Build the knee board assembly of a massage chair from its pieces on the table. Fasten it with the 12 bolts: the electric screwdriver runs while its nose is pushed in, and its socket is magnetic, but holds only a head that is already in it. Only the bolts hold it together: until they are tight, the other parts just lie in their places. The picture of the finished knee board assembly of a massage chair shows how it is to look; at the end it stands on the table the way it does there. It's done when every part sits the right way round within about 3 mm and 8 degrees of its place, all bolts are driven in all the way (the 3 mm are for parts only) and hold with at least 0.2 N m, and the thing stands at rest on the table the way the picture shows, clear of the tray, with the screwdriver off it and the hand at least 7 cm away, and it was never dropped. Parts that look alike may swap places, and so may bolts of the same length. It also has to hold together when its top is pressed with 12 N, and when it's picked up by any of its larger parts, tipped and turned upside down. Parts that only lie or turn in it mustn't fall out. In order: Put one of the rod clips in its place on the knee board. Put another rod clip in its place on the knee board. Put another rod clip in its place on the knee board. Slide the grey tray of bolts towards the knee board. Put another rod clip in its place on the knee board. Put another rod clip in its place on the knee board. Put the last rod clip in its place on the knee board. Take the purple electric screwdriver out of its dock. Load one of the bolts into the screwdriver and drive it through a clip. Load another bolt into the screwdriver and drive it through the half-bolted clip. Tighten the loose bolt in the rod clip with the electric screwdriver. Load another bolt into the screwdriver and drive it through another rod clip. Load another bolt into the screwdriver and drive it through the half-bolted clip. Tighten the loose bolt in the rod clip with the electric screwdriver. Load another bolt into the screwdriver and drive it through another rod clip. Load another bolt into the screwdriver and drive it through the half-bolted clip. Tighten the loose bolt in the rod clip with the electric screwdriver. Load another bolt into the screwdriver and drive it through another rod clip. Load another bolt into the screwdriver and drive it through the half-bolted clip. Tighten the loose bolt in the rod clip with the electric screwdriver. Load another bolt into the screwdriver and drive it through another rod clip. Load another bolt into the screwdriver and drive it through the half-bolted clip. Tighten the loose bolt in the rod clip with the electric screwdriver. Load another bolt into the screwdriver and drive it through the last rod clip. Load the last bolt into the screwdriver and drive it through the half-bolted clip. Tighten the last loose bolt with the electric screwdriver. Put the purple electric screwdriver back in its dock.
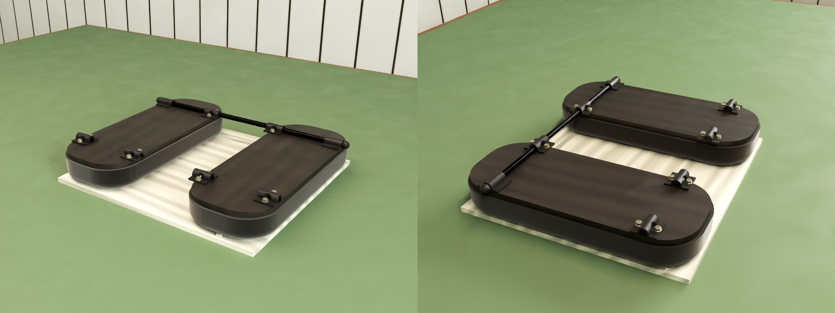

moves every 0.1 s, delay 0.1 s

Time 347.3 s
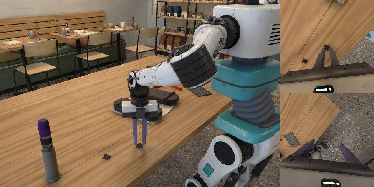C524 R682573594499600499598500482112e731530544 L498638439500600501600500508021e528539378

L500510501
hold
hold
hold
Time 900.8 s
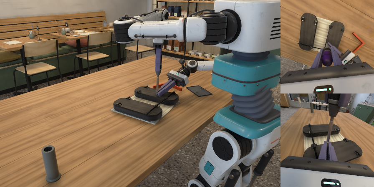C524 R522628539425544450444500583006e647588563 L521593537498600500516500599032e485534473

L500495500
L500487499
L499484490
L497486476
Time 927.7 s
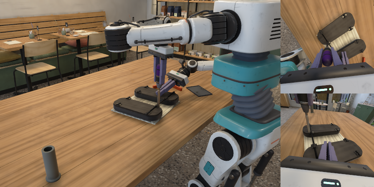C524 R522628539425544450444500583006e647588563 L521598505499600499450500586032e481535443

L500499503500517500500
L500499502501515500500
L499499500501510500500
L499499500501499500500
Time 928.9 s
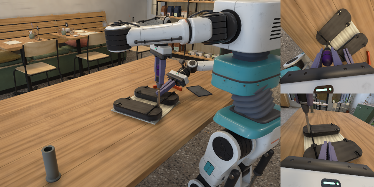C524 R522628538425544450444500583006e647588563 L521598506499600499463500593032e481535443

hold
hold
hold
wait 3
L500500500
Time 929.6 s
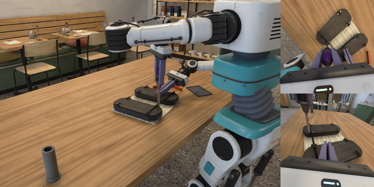C524 R522628538425544450444500583006e647588563 L521598506499600499463500593032e481535443

L500501501
L500503501
L500504501
L500505500
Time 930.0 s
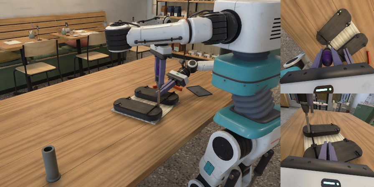C524 R522628538425544450444499583006e647588563 L521598506499600499463500593032e481535444

hold
L500504501
hold
hold
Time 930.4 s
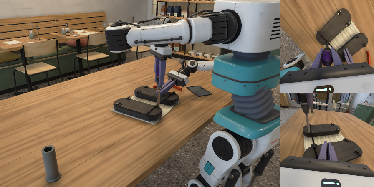C524 R522628538425544450444499583006e647588563 L521599506499600499463500593032e481535444

L499503500
hold
L500504500
hold
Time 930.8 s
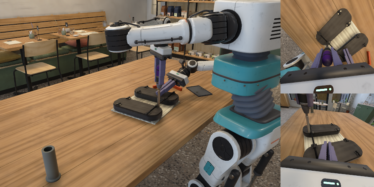C524 R522628538425544450444499583006e647588563 L521599506499600499463500593032e481535443

hold
hold
hold
L500504500
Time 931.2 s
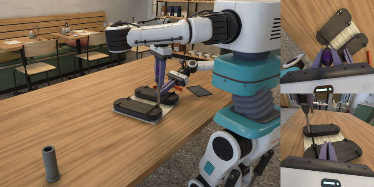C524 R522628538425544450444500583006e647588563 L521599506499600499463500593032e481535443

hold
L500504501
hold
hold
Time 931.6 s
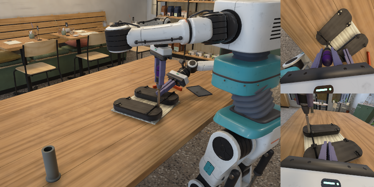C524 R522628538425544450444499583006e647588563 L521599506499600499461500592032e481536443

hold
hold
L500504501
hold
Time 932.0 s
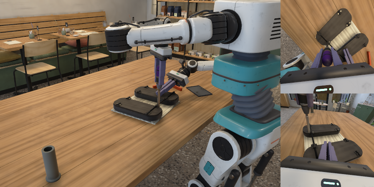C524 R522628538425544450444499583006e647588563 L521599506499600499462500593032e481536444

hold
hold
hold
hold
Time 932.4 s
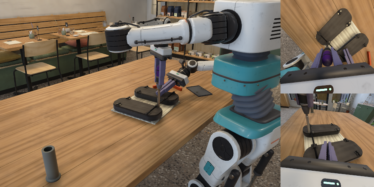C524 R522628538425544450444499583006e647588563 L521599506499600499463501593032e481536444

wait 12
L500503501
L500497501
L500491501
L501488502
L502486503
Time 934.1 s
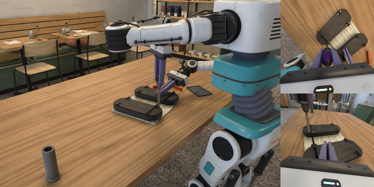C524 R522628538425544450444500583006e647588563 L521596506499600500463500593032e481535444

L503489503
L503492503
hold
hold
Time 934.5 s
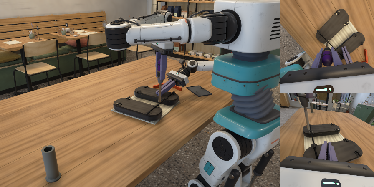C524 R522628538425544450444500583006e647588563 L522593507499600500463500593032e481534446

hold
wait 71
R502505500
R502496501
R504484503
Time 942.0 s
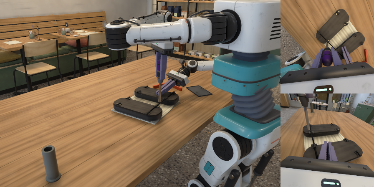C524 R523628539426545450444500583006e647588564 L522593507499600500463500593032e481534446

R508467506502500497500
R516462510505499493500
R524466514507499489500
R530473518509499486500
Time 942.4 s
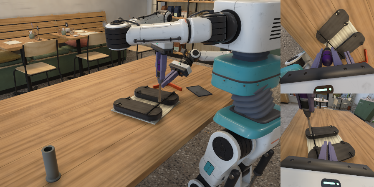C524 R528615542429553453444499583006e650582571 L522593507499600500463500593032e481534446

R534481520510499485500
R536486521510498485500
R537490521510498484500e507471520
R538493522510499484500 Le500497501
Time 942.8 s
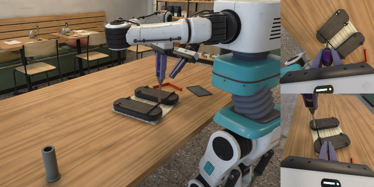C524 R544606552446575463443499582006e655566584 L522593507499600500463500593032e481534446

R538497522510499484500
R538499522510498484500
R538503521511498484500
R538507521511498484500
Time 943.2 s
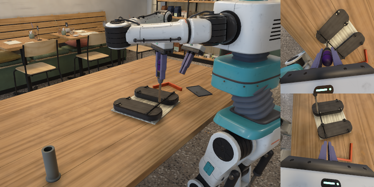C524 R561605562465591476442499581006e658557588 L522593507499600500463500593032e481533446

R536510519510499484500
R534513519510499484500
R533517518511499484500e496490503
R531520517511499484500
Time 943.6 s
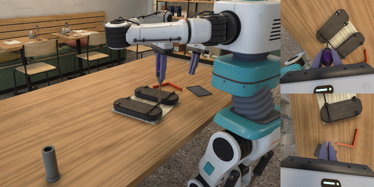C524 R576611570488599491441500581006e658552590 L522593507499600500463500593032e481533446

R527524516511499485500
R524528514511499485500
R519530510510499486500
R513531507509499488500
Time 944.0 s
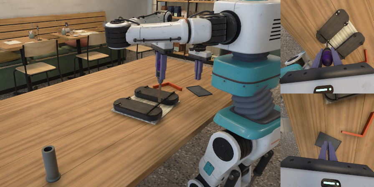C524 R586622576510599507440500580006e653553589 L522593507499600500463500593032e481533446

R508530504507499491500
R504527503504500495500
R502521502502500498500e495505497
R501514501
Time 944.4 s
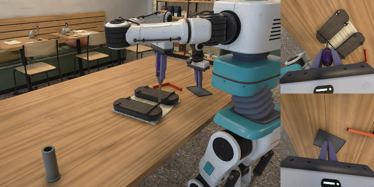C524 R589634578519597514439501579006e648558587 L522593507499600500463500593032e481533446

R499506500
hold
hold
hold
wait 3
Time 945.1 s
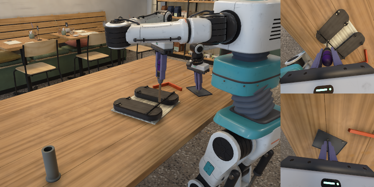C524 R589636578518597514439500579006e648558587 L522593507499600500463500593032e481533446

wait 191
R500502500500504500500
R500504499500509500500
R500506498500511500500
R501506498500511500500
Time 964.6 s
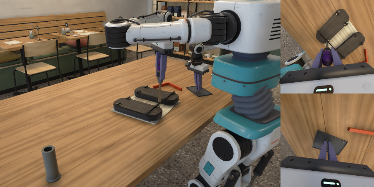C524 R588637577520597512448500585006e648559586 L522593507499600500463500593032e481533446

R501507499500507500500
R500507500500503500500
hold
R500502500
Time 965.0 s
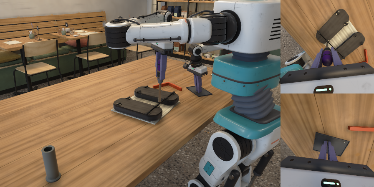C524 R589640577521597510454500589006e647561585 L522593507499600500463500593032e481533446

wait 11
R500501500500500500494
hold
hold
hold
hold
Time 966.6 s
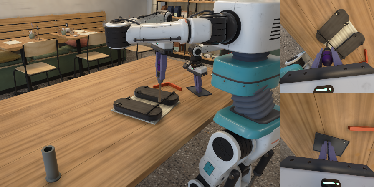C524 R589640577521597510454500589002e647561585 L522593507499600500463500593032e481533446

hold
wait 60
R500497500
R500489500
R498480499499500503500
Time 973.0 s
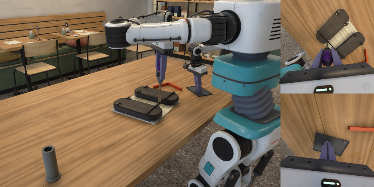C524 R589638577521597511454500589002e647560586 L522593507499600500463500593032e481533446

R496473498496499507500
R493472497493499511500
R490476497492500514500e526490506
R488481496492500515500
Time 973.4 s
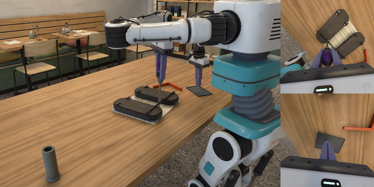C524 R586626576505600502453500588002e656556588 L522593507499600500463500593032e481533446

R486482496492499515500
R484483495492499515500
R483485494491499516500
R482486494491499516500
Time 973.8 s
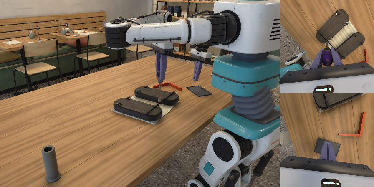C524 R579619574482598490452500588002e666556588 L522593507499600500463500593032e481533446

R481487494492499515500
R480489494492499515500
R479491495492499516500
R479491496491500516500
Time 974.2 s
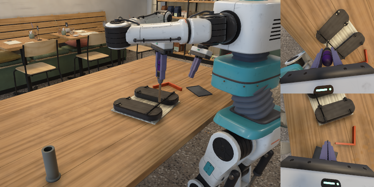C524 R570614571461589478450500587002e672558586 L522593507499600500463500593032e481533446

R480492495491500515500
R480494495492499515500e508508494
R479495495492499516500
R479496494491499516500
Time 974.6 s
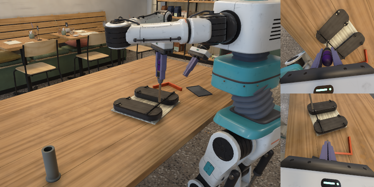C524 R562612569445577468450500586002e674561584 L522593507499600500463500593032e481533446

R479497494491499515500
R479497494492499515500
R479497493492500515500
R474498492492500513500
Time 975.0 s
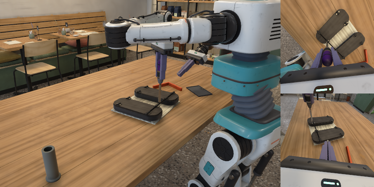C524 R552610566428555457448500586002e674571579 L522593507499600500463500593032e481533446

R464500490494499509500
R455503487497499505500
R452505486500499502500
R454508487501499500500
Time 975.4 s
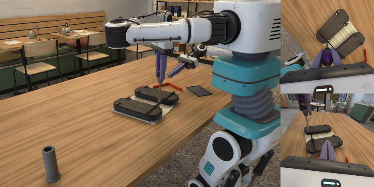C524 R534611561425545452446500584002e658578576 L522593507499600500463500593032e481533446

R455512487501498500500
R459518488e456502490
R465523490
R475525494
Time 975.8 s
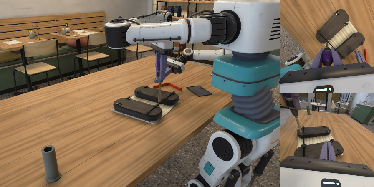C524 R516619556426545450444500583002e639579571 L522593507499600500463500593032e481533446

R488526497500500499500
R497524500
R501518501
R501511500
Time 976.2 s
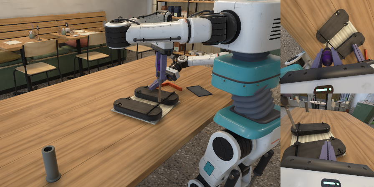C524 R513628555426545450444500583002e633582566 L522593507499600500463500593032e481533446

R501506500
R501506500501500499500
hold
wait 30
L500496502
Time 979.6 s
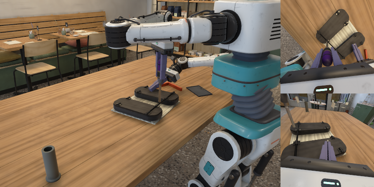C524 R513628555425544450444499583002e633582566 L523593507499600500463500593032e481533446

L499489506500501500500
L497485512500505500500
L496486520500511500500
L495488526500514500500
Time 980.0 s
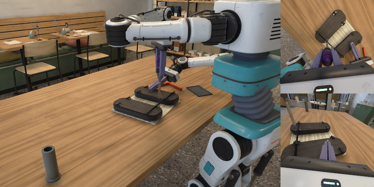C524 R513628555425544450444499583002e633582566 L522588512499600500471500596032e481531451

L494490530500515500500
L494492532500516500500
L494494532501517501500
L494496532501517501500
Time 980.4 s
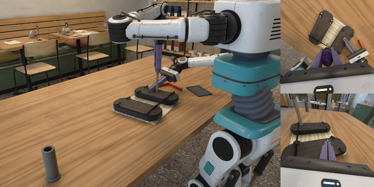C524 R513628555425544450444499583002e633582566 L519584525499600499495501600032e482530463

L494498532501516500500
L494499532500516500500
L494500532501516500500
L494502530501516500500
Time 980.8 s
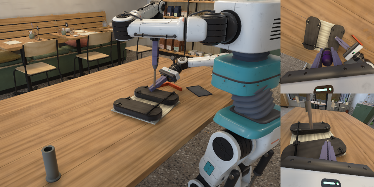C524 R513628555425544450444499583002e633582566 L516584539499600500519501598032e485531474

L494503527501514500500
L495505524501512500500
L496507522501509500500
L497509516500506501500e505500511
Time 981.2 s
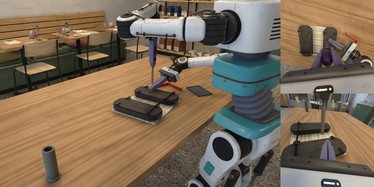C524 R513628555425544450444499583002e633582566 L514586550499600500537500593032e488531481

L498510509500503501500
L499507504
hold
hold
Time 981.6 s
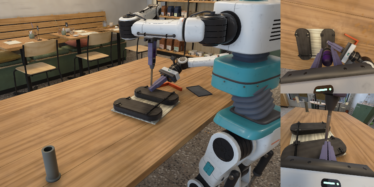C524 R513628555425544450444500583002e633583566 L514589553498600500540500592032e489532483

hold
hold
hold
hold
L499500500
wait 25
L497501502
L494502503
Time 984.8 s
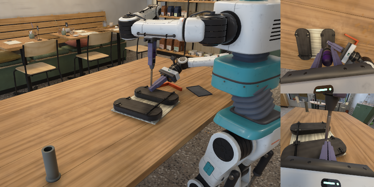C524 R513628555425544450444499583002e633583566 L513589553498600500539500592032e489532483

L494504503
L496505502
R501505501 L499505501
L499503501
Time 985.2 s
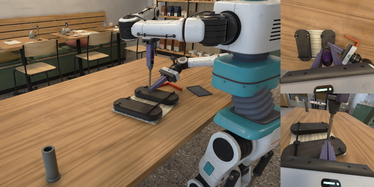C524 R513628555426544450444500583002e633583566 L512592553498600500539500592032e489533483

L499502501
L499502501
L498501501
L497499501
